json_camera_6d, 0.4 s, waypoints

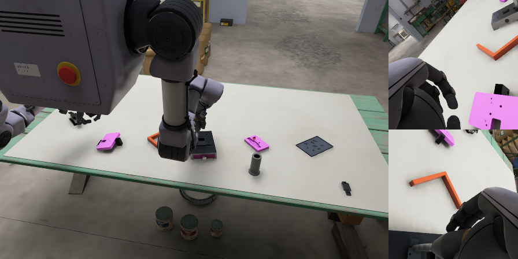R 13 -18 1215, 23 68 70, -87 -18 46, 39, tips 15 20 125, 23 74 126, 5 74 125, -13 74 122, -37 88 109. L -453 -35 1259, 13 75 65, -78 48 -40, 1, tips 15 -35 108, 22 -58 109, 5 -43 74, -11 -40 66, -27 -37 60. Base. Camera 827, 1 -82 -58
{"right": {"position": [0.013, -0.018, 1.215], "rotation": [-0.434, 0.710, -0.554, -0.872, -0.177, 0.456], "gripper": 0.039, "thumb": [0.015, 0.020, 0.125], "index": [0.023, 0.074, 0.126], "middle": [0.005, 0.074, 0.125], "ring": [-0.013, 0.074, 0.122], "little": [-0.037, 0.088, 0.109]}, "left": {"position": [-0.453, -0.035, 1.259], "rotation": [0.617, 0.455, -0.642, -0.777, 0.484, -0.403], "gripper": 0.001, "thumb": [0.015, -0.035, 0.108], "index": [0.022, -0.058, 0.109], "middle": [0.005, -0.043, 0.074], "ring": [-0.011, -0.040, 0.066], "little": [-0.027, -0.037, 0.060]}, "base": [0.000, 0.000, 0.000]}

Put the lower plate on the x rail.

{"right": {"position": [0.013, -0.018, 1.214], "rotation": [-0.433, 0.709, -0.557, -0.872, -0.175, 0.456], "gripper": 0.033, "thumb": [0.015, 0.024, 0.125], "index": [0.023, 0.069, 0.126], "middle": [0.005, 0.070, 0.125], "ring": [-0.013, 0.069, 0.122], "little": [-0.035, 0.084, 0.109]}, "left": {"position": [-0.453, -0.035, 1.259], "rotation": [0.621, 0.450, -0.642, -0.772, 0.489, -0.405], "gripper": 0.001, "thumb": [0.016, -0.035, 0.108], "index": [0.021, -0.058, 0.109], "middle": [0.005, -0.043, 0.074], "ring": [-0.011, -0.040, 0.066], "little": [-0.027, -0.037, 0.059]}, "base": [0.000, 0.000, 0.000]}
